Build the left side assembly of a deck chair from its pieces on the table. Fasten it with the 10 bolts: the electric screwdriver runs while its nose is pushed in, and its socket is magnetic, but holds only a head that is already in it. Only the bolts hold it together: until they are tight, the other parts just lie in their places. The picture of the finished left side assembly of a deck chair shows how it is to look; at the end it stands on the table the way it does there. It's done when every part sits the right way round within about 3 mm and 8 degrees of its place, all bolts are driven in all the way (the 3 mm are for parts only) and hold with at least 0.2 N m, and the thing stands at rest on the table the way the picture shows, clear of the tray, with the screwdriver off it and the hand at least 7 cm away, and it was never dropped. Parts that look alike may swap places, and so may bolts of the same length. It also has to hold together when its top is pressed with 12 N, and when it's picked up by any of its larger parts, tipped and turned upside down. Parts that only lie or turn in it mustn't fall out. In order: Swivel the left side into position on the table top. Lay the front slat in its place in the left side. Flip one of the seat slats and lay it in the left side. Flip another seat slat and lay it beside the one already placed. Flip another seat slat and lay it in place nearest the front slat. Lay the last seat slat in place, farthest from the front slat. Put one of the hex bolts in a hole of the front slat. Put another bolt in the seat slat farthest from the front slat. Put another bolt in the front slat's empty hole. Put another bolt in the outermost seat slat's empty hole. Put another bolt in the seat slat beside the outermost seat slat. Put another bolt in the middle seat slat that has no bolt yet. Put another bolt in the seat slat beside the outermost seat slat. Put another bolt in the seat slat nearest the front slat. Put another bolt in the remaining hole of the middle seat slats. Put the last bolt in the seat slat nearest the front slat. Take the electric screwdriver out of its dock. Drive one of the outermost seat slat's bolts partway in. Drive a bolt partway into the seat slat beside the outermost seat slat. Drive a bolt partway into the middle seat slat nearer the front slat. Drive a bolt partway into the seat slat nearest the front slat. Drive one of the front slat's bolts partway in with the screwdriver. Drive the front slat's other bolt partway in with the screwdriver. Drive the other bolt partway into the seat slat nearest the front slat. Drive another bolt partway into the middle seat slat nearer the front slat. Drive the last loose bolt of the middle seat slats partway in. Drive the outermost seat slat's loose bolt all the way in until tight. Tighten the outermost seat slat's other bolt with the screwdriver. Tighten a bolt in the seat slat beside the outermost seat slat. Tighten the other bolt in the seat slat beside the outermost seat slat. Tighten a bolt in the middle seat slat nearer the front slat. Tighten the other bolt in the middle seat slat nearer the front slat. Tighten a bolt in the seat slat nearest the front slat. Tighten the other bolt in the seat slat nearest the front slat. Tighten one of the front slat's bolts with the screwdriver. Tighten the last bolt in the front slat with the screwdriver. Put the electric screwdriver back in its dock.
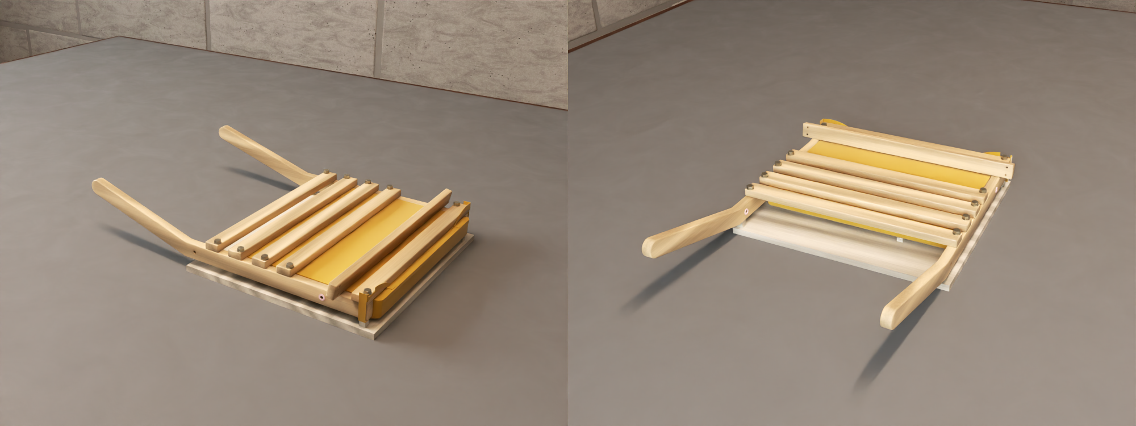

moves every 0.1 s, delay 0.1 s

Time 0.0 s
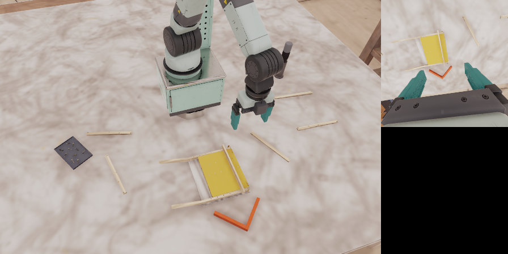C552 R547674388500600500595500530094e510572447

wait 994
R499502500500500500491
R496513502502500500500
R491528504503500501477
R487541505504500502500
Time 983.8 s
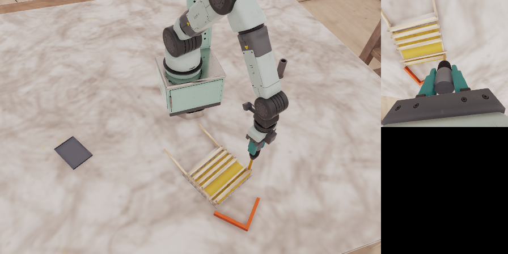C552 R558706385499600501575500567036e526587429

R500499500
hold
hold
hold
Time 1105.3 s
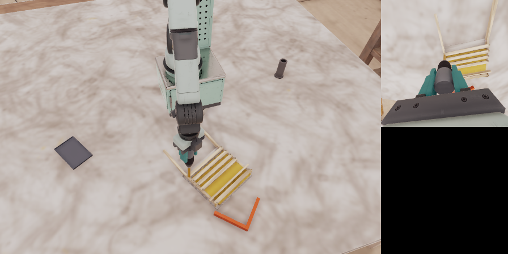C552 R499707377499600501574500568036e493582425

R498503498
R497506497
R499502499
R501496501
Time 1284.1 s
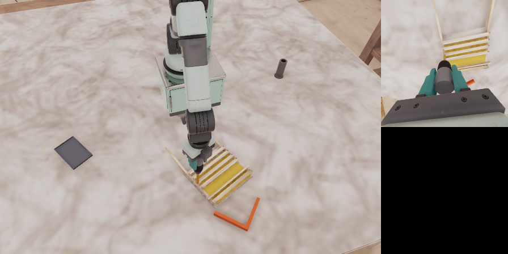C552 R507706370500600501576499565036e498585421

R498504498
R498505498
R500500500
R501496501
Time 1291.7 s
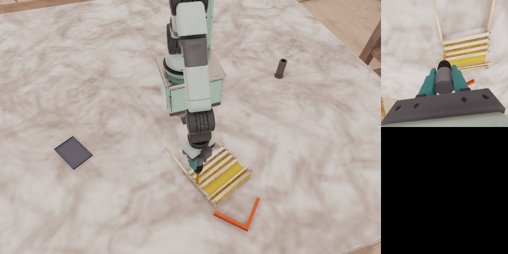C552 R507707370500600501576499565036e498585421

R500499500
hold
hold
hold
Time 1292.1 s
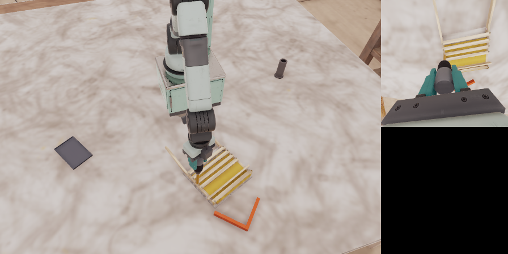C552 R507706370499600501576500565036e498585421

hold
hold
R499499499
R498500498
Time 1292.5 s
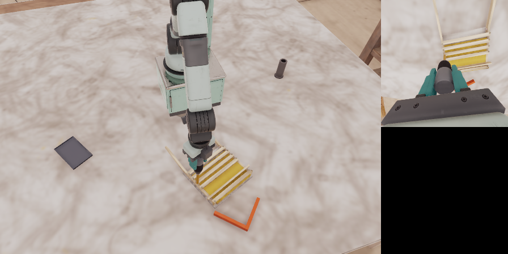C552 R507706370499600501576500565036e498585421

R497505498
R498506499
R500500501
R502496502
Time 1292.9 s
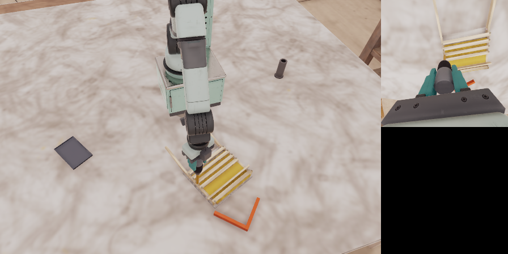C552 R506707369500600502576498565036e497586420

hold
hold
hold
R500499500
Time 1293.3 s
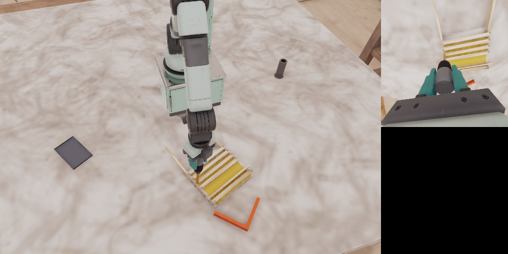C552 R507707370499600501576500565036e498585421

hold
hold
hold
hold
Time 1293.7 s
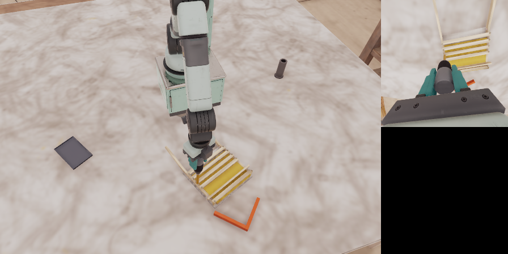C552 R507707370499600501576500565036e498585421

R499499500
R499499499
R498503498
R497506498
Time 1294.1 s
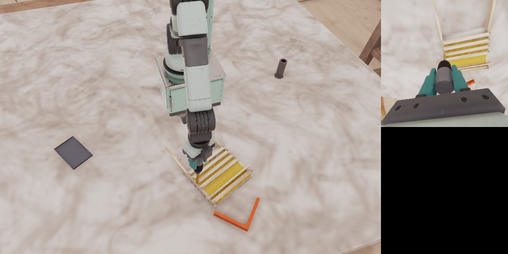C552 R507706370500600501576499565036e498585421

R498502499
R501496501
R501497502
hold
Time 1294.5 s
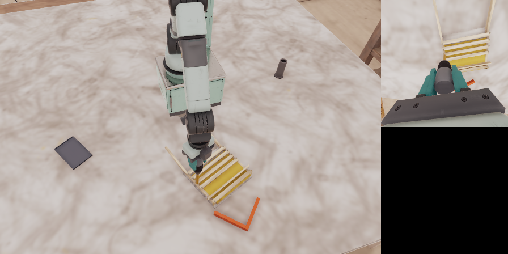C552 R506707370500600502576499565036e498585421

R500498500
hold
hold
hold
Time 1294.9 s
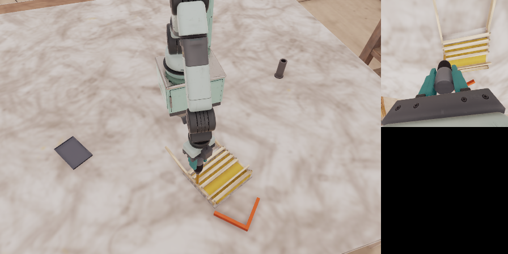C552 R507707370499600501576500565036e498585421

hold
hold
hold
R499498499
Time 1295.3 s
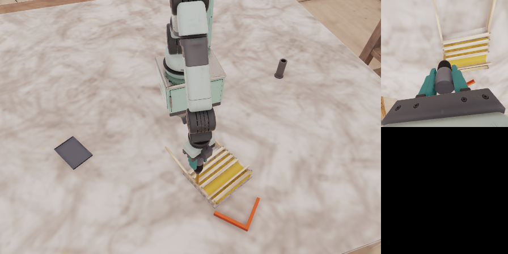C552 R507707370499600501576500565036e498585421

R498500498
R497505497
hold
R500499501
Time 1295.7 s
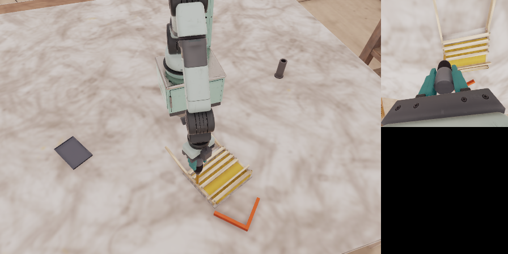C552 R506707369500600503576498565036e497586420

R502496502
R501498501
hold
hold
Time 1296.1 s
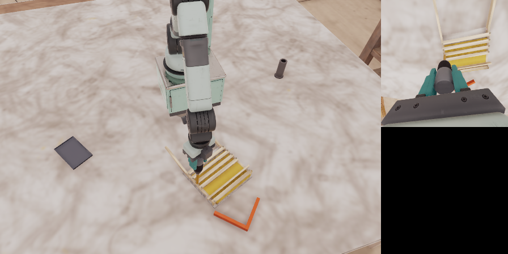C552 R507707370499600501576500565036e498585421

hold
hold
hold
hold
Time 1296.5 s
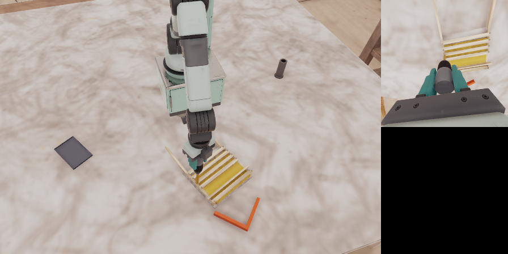C552 R507707370499600501576500565036e498585421

hold
hold
R498500499
R497504498
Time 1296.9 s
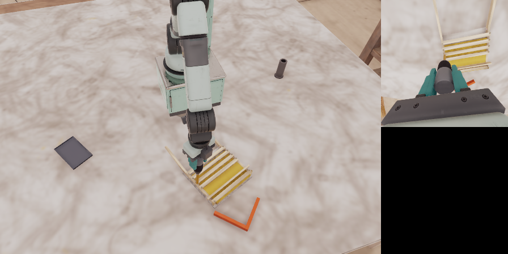C552 R507707370499600501576500565036e498585421

R497506499
R500501501
R501497502
R501498501
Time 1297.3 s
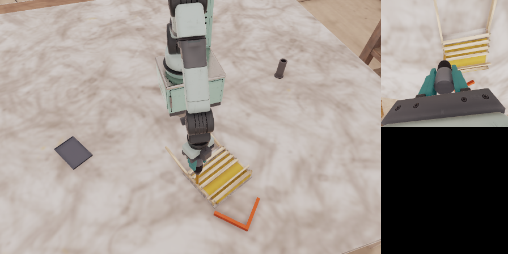C552 R506707370500600502576499566036e498586420

hold
hold
hold
hold
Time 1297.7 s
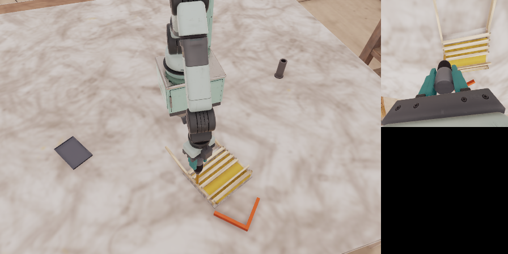C552 R507707370499600501576500565036e498585421

hold
hold
hold
hold
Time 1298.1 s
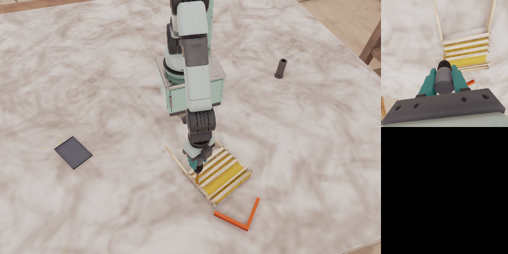C552 R507707370499600501576500565036e498585421

R499499500
R498502498
R497506498
R498504499
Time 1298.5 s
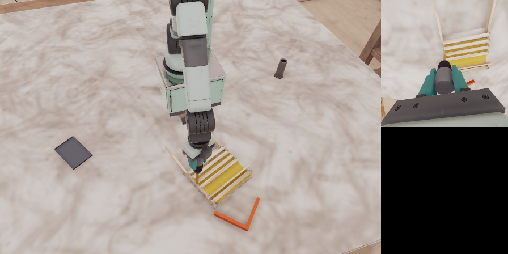C552 R506707370500600502576499565036e498586421

R500497502
R501496502
R501498501
hold
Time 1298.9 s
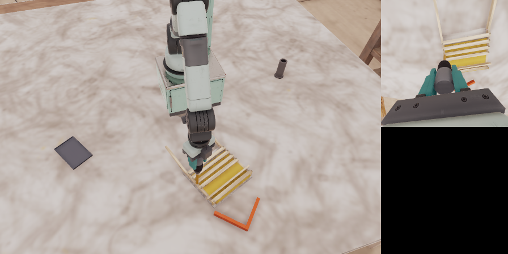C552 R506707370499600501576500565036e498585421

hold
hold
hold
hold
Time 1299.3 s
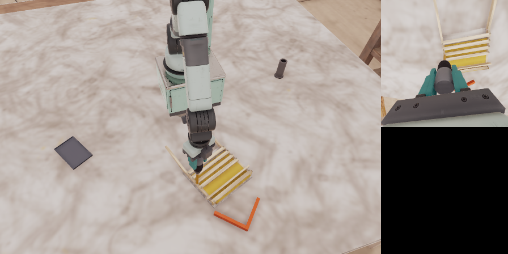C552 R507707370499600501576500565036e498585421

hold
hold
hold
hold
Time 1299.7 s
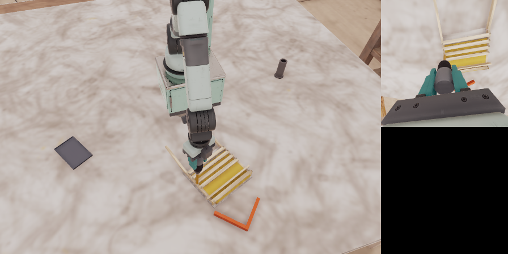C552 R507707370499600501576500565036e498585421

hold
hold
hold
hold
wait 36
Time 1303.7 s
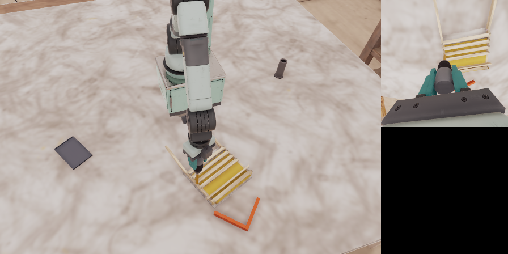C552 R507707370499600501576500565036e498585421

hold
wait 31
R500497500
R501496501499500500500
R505496505497500503500
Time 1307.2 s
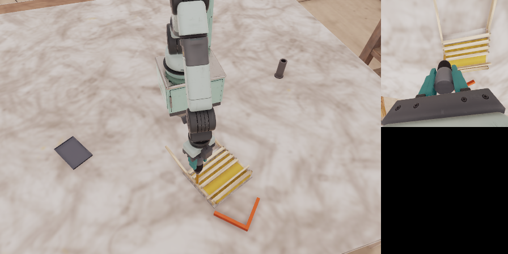C552 R507706370499600501576500565036e498585421

R509498508494500507500
R510499508494500508500
R509499507495500507500
R507499506496500505500
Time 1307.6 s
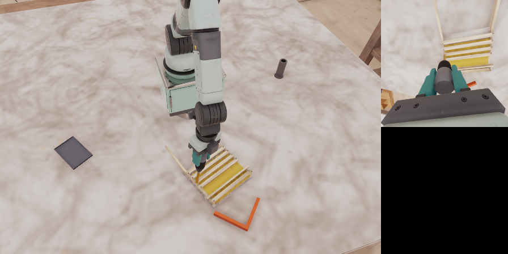C552 R510706373490599493576512564036e507583426

R506499506496500504500
R506500505497500504500
R507500505497500505500
R507501506497500504500
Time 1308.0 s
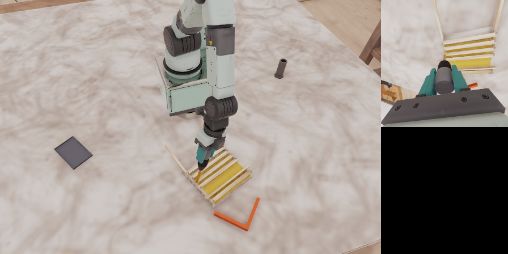C552 R513706375481597486574524563036e518583431

R507501506497500504500
R507501506497500504500
R507501505496500504500
R506502505496500504500
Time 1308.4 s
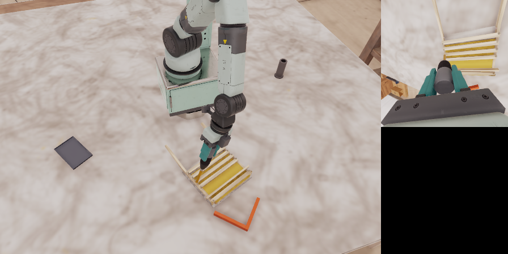C552 R515707378473594480572533561036e527584435

R506501505497500504500
R504500503
R502499501
R502494501
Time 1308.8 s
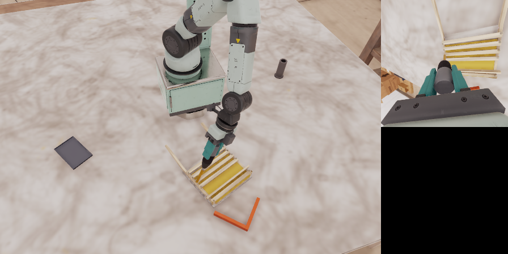C552 R517708379469592477570539560036e532585437

R503489502501500499500e494493507
R509487507503500496500
R517486513506501492500
R523489518507501490500
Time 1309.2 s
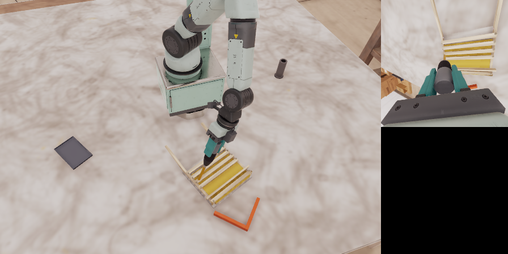C552 R520704382473594480572533561036e526581440

R525492520507501490500
R525495521507500492500
R527497522507500492500
R528499523507500492500
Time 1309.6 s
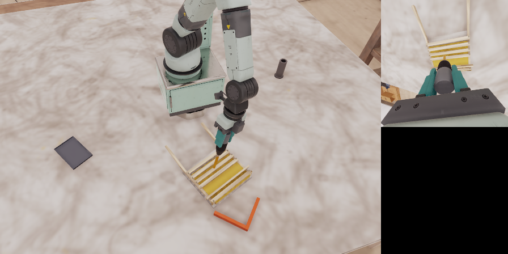C552 R530701389485598489576518562036e521578441

R526500521506500492500
R523501518505500493500
R519501515504500495500
R511500509503500497500
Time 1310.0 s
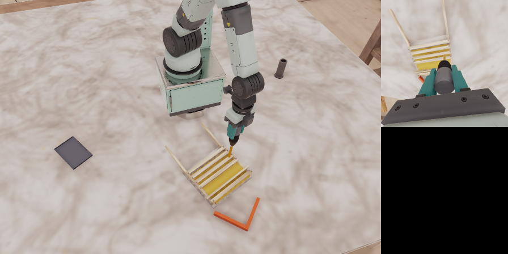C552 R541701398497600498577504563036e518577441

hold
hold
R500499500
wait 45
R499501501
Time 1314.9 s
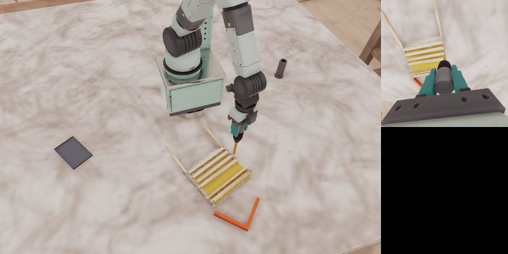C552 R544701401499600501577500563036e518577441

R497505503
R496507505
R497507504
R498505502
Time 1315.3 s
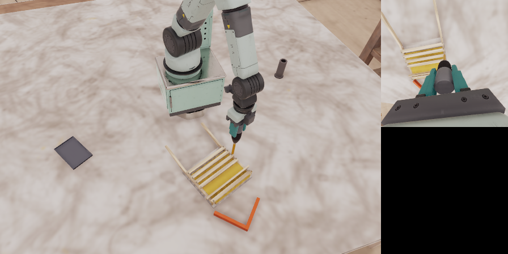C552 R543704402499600501577500563036e518578440

R499504501
R500502500
R500501500
R500501501
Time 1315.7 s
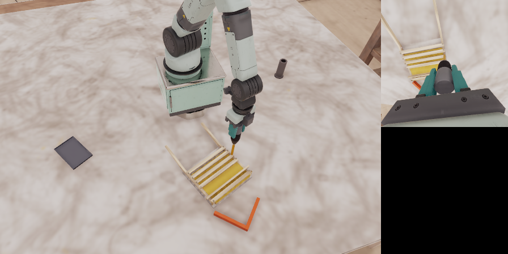C552 R542706402499600501577500563036e519578439

R501504501
R501505501
R500500500
R499497499
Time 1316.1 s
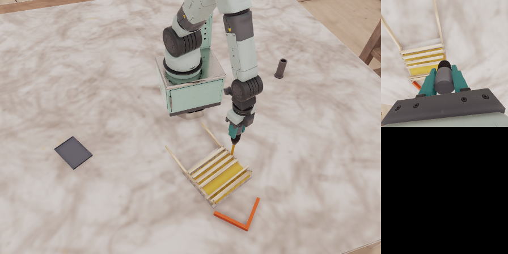C552 R543706402499600501577500563036e520579439

R499497499
hold
R500497500
hold
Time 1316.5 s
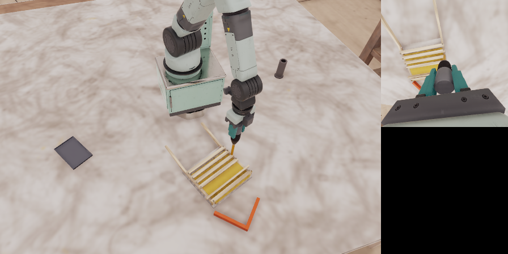C552 R542706402500600501577500563036e519578439

hold
hold
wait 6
R500499501
R501500501
